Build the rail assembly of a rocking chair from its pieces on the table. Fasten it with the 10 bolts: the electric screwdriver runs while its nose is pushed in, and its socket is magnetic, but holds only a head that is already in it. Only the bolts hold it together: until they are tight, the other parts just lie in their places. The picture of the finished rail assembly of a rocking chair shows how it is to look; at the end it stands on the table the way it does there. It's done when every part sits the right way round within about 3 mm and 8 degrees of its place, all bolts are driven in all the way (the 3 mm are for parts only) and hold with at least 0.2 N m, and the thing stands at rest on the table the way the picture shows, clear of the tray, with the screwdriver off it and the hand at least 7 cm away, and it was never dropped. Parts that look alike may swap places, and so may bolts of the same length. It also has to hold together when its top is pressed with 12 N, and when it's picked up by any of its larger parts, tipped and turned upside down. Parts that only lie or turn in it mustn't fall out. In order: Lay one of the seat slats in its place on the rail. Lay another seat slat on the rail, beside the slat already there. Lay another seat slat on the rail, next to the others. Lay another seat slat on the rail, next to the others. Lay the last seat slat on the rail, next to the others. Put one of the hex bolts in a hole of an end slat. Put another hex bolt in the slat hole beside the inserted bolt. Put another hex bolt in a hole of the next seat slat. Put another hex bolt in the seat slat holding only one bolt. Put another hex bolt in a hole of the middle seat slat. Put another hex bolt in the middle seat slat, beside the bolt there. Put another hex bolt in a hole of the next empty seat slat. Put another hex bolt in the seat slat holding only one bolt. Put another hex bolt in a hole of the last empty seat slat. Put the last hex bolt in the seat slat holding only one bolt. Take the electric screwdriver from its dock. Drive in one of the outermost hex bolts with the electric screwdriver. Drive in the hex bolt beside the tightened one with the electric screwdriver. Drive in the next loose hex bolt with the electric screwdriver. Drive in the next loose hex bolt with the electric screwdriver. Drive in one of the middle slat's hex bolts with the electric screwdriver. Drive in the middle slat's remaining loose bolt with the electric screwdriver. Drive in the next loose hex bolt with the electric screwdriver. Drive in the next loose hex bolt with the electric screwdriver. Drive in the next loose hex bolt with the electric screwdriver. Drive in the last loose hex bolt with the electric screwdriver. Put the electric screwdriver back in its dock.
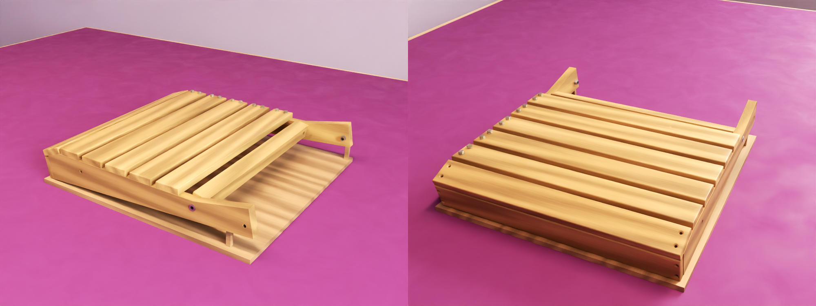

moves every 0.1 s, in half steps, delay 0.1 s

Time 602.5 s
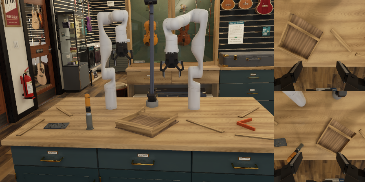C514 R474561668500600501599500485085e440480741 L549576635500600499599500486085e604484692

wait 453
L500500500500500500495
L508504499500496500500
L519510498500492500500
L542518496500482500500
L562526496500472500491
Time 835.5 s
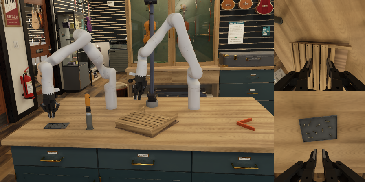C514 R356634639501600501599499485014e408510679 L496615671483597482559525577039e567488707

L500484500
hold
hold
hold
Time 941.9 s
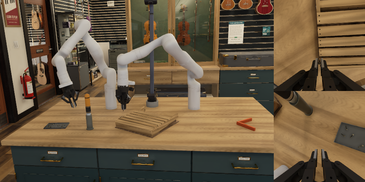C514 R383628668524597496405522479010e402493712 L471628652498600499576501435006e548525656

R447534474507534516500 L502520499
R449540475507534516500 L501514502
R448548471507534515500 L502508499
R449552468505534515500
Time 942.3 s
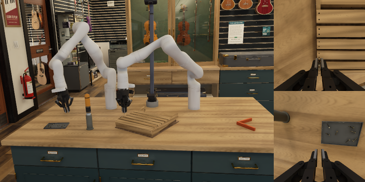C514 R372635664513599498401513505010e401497702 L472633651499600499578500438006e547527655

R451554469503532516500
R460548474502526514500
R472534482501518508500
R484520489501510506500
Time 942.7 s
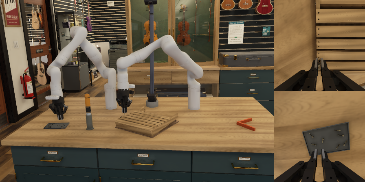C514 R361646657502600499404502529010e399506689 L472633651499600499578500438006e547527655

R493508494
hold
hold
hold
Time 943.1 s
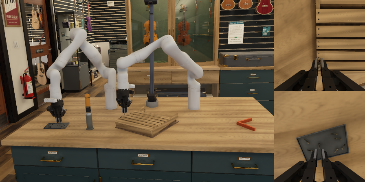C514 R360648656500600500405500532010e399507688 L472633651499600499578500438006e547527655

hold
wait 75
R500506500500502500500 L500504500
R501514502 L500508500
R503518503 L500510500
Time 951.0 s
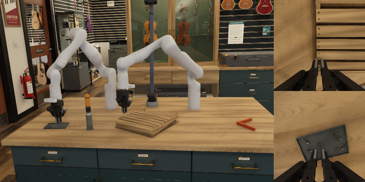C514 R360649656500600499405500532010e399507688 L472633651499600499578500438006e547527655

R503516501 L500508500
R502512499 L498506501
R502510499 L501506502
R499506498 L501506502
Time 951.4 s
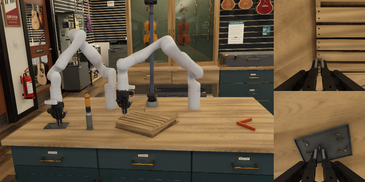C514 R360652656500600500405500532010e398509686 L472635651499600499578500438006e547528655

R499506498
R500506500 L500502500
R501506502 L501502502
R501504502 L501504502
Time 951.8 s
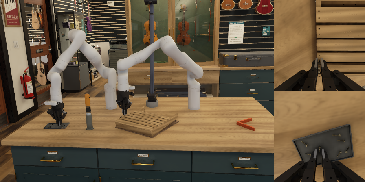C514 R360653656500600500405500532010e398509686 L472636651499600499578500438006e546528655

R500504500500500500490
L499502498
L498502496
hold
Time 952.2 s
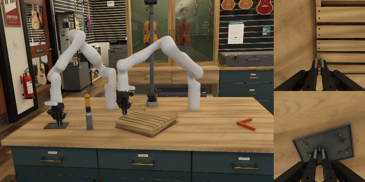C514 R360654656500600500405500532002e397510685 L472636651499600499578500438006e546528655

R500498500 L503502501
hold
R500504500 L503500501
R500504500 L500500500
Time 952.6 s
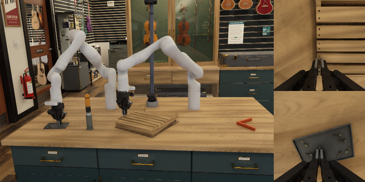C514 R360654656500600499405500532002e397510685 L472637651499600499578500438006e546528655

L499502498
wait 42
R500502500
R500496500 L500502500
R500486500 L499504498
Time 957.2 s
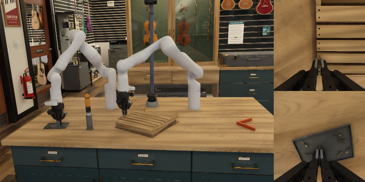C514 R360654656500600499405500532002e397510685 L472637651499600499578500438006e546528655

R498466501
R502446504500498500500 L500504500500500500508
R512428517499490498500e532456538 L500502500
R527418532501480497500
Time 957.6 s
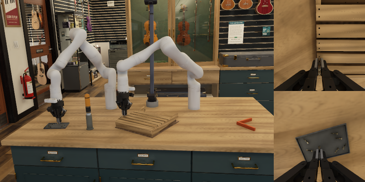C514 R360647657500600499405500532002e400506688 L472637651499600499578500438006e546529654

R537416543501474497500
R543418547501472497500
R547424551500468496500
R550428552499464494500
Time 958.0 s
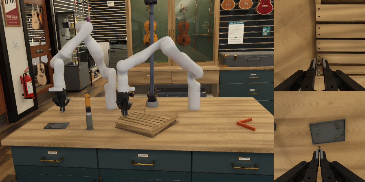C514 R368628666501600499401501512002e411492706 L472638651499600499578500438014e546529654

R554438548499464492500 L500498500
R557444545498464490500 L500496500
R558454537497464488500 L498488501
R557464534495464489500 L498478501e508494499
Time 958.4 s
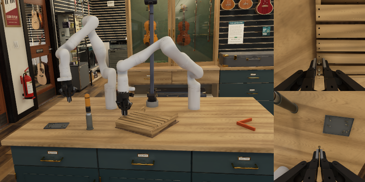C514 R378616674506600498401506489002e418486718 L472637651499600499578500438014e546529654

R555474530496464486500 L496462502499506503500
R554478528494466487500 L495454502501510506500
R556484523493466485500 L488462512500520511500
R556486519491466484500 L485482520501528513500
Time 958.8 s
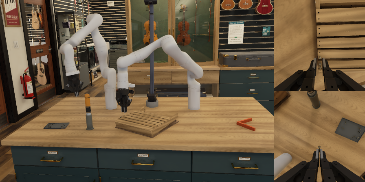C514 R390610681515599497408513463002e423483728 L471630651497600498576502435014e549526655

R557490514492468482500 L480492524500532515500
R554492509490468483500 L480490524499532518500
R557496505489468481500 L482492523497534519500
R556496503487470480500 L484494523497534517500
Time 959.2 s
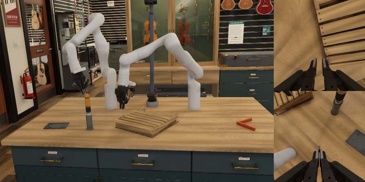C514 R402608683526596496421519441002e425482732 L467627656486599500559509420014e553523653

R555500500487472480500 L481492522497532517500
R556504497487472480500 L479492522497532517500
R557510494485472481500 L481492522495532518500
R558512492484474479500 L482492523493532518500
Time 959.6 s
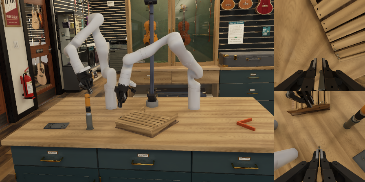C514 R415608683542590494441522422002e422482731 L463625662473596503534512407014e559523650

R559520489481474478500 L484492523493530518500
R557524485481476478500 L481490522491530519500
R556532484481476478500 L482492523490532517500
R553536481479478477500 L482492523490530517500
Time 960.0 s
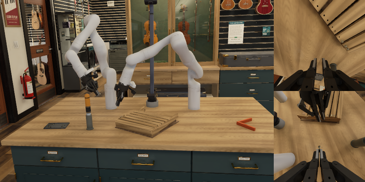C514 R428612680557582492461519410002e413486725 L459623667461592505510509401014e563522648

R555546480479480477500 L483494521490528517500
R553554476477482478500 L485494520490526517500
R550558475479482477500 L488496512492518512500
R544556476479484479500 L491496510495512509500
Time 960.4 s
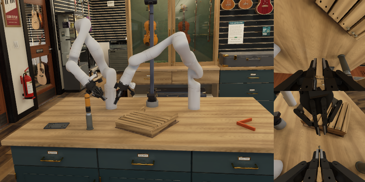C514 R438621675570571490476511404002e400492716 L456622671453588506492503400014e565523647

R536544482485490485500
R525528491490494491500 L500500500498502501500
R512514497494498496500
hold
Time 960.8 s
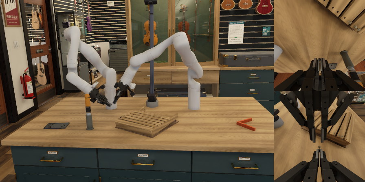C514 R446630671579561490486502401002e384505707 L455622672450586507486500401014e565523646

hold
hold
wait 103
L498502501
L496508500
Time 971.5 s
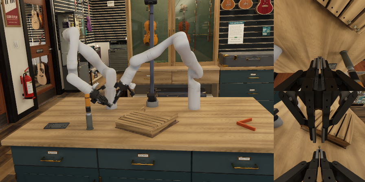C514 R447631671579560489485501401002e383506706 L455622672450586507486500401014e565523646

L493512499
L490512498
L491510500
L494510501
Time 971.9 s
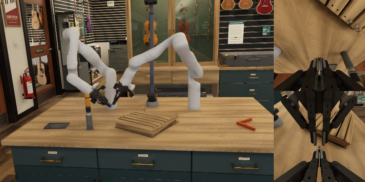C514 R447631671579560489485501401002e383506706 L454623672450586507486500401014e564524646

L497508499
L498506501
L498504501
hold
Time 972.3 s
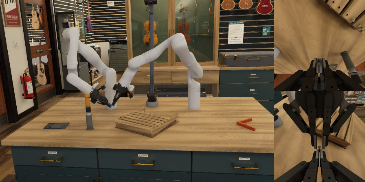C514 R447631671579560489485501401002e383506707 L453625672450586507486500401014e562525646

hold
L500500500500498500492
hold
hold
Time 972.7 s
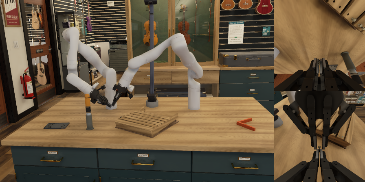C514 R447631671579560489485501401002e383506706 L452625672450586507487500401014e562525646

hold
hold
L500500500500500500497
hold
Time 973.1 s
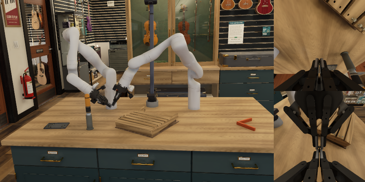C514 R447631671579560489485501401002e383506706 L453625672450586506487500401006e562525646

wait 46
R500500500500500500514
R500500500500500500508
hold
hold
hold
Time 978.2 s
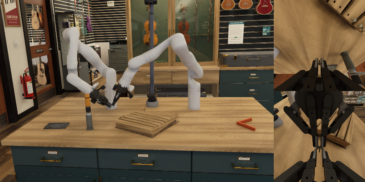C514 R447631671579560489485501401021e383506706 L453625672450586506487500401006e562525646

hold
R496498502
R488492503
R476480504501500502496 L502496499
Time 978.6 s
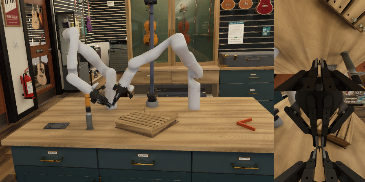C514 R446630672579560489486501401014e383506707 L452625672450586506487500401006e562525646

R461464511506504508500 L508486499
R453454517514508516500 L515474495501498497500
R452452519519512522500 L520468491505488491500
R457454521522514525500 L524470485509476485500
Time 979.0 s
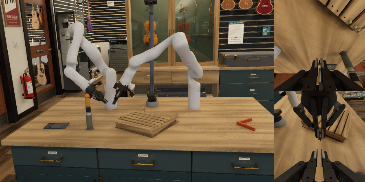C514 R438623674573567490481505402010e391498713 L455622672451587506488500401006e564523647

R460456522521516528500 L523476483512470484500
R459460521521516528500 L523486483513468481500
R457464521520518526500 L524496480513468479500
R457466521522520525500 L522500481511468480500
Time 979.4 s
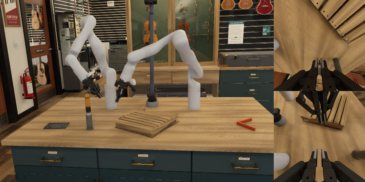C514 R428614679558581493467515407010e411486724 L460618668461592504511509401006e565520649

R456472520520522524500 L523506479509466481500
R452476519520524524500 L522508481509466481500
R451480518519526522500 L521508479507466482500
R450482516516526521500 L522512481506466480500
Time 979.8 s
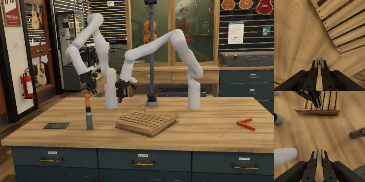C514 R417607685540591497446521418010e425482733 L465619662475597502539512409006e560519653

R449486514515528519500 L522514481504466480500
R448492512515530519500 L521516479503464481500
R448496510514532518500 L521520479503464481500
R447500508514532516500 L522524481501466482500
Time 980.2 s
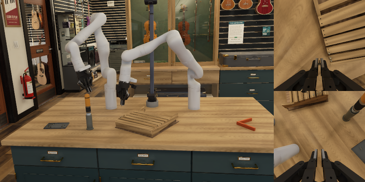C514 R407605687529596499430520432010e428481735 L469622658486599500560509420006e556519655

R446504507510534513500 L522530481499468483500
R444506501509534511500 L518532486498472486500
R444508497510536509500 L513534490500482489500
R445512494510536509500 L506530495500490496500
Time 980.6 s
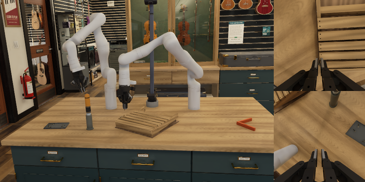C514 R394606689520598501412518457010e426482732 L473629655498600499577500436006e549523656

R444516492510536507500 L502524495
R443516490511536504500 L502518499
R444518488510536502500 L502510499
R446518482510536502500
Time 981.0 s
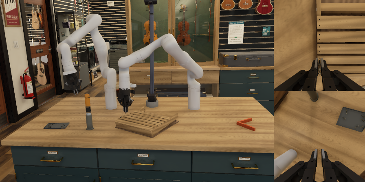C514 R384609687517598503404518480010e421483727 L474633654499600499578500438006e549525656

R447522480512536501500
R447526475512536501500
R448532473511536500500
R449536470513536501500
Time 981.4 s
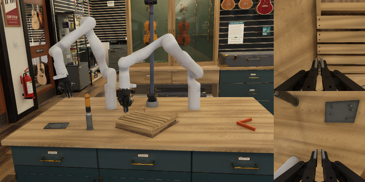C514 R373614683518598506402518507010e412488717 L474633654499600499578500438006e549525656

R451542469515534500500
R454548466515534500500
R453558464518534501500
R455566459519532503500
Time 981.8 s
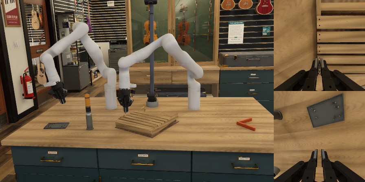C514 R363623677521597512407516534010e401497703 L474633654499600499578500438006e549525656

R454572455520530504500
R452576456520530506500
R461580456520528504500
R467574465518524505500
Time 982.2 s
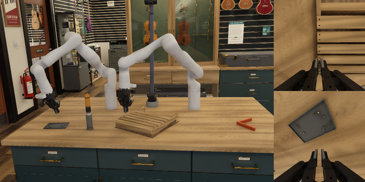C514 R353638668522595522417507556010e391514686 L474633654499600499578500438006e549525656

R478554475512516503500
R485530485506508504500
R491512495
hold
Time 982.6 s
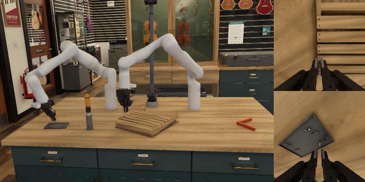C514 R349647663523593527424500565010e385528676 L474633654499600499578500438006e549525656

R502500499500500500500
hold
hold
hold
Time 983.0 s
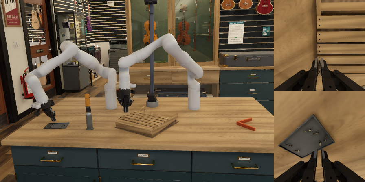C514 R349647663523593527424500565010e385528675 L474633654499600499578500438006e549525656

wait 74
R499502503
R500506504 L500504500501500497500
R501510506 L500508500
R500514504 L501512502501500497500
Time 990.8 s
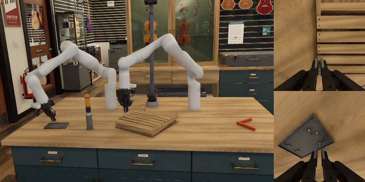C514 R349648664523593527424500565010e385528676 L474633654499600499578500438006e548525656

R500514500 L501510502
R502510499500502500500 L500508500
R502508499 L500506500
R500506500 L500504500
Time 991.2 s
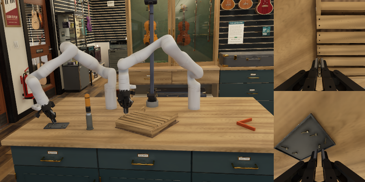C514 R349651664523593527424500565010e385530675 L474635654500600499578499437006e547526655

R501506502 L501504502
R500504500
R500506500 L500504500
R500506500
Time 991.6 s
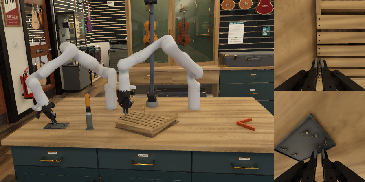C514 R350652664523593527424500565010e384530675 L474636654500600499578499438006e547527655

R500504500500500500490
L497500499
L498500496
R501502502 L501502497
